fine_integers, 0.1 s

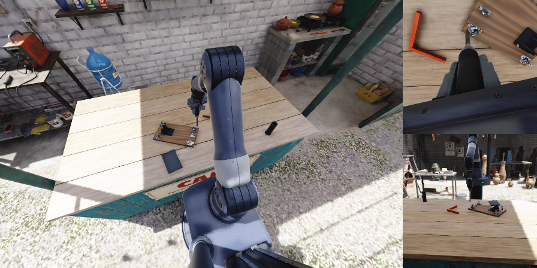R 597 -28 981, 15 5 -99, -28 96 0, 33. Base. Camera 10 131 1604, 54 -18 -82, -31 -95 0
59663,-2767,98118,-4225,29595,360,3281,0,0,0

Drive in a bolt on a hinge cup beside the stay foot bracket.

59973,-1773,97660,-4288,29576,405,0,4,4,1
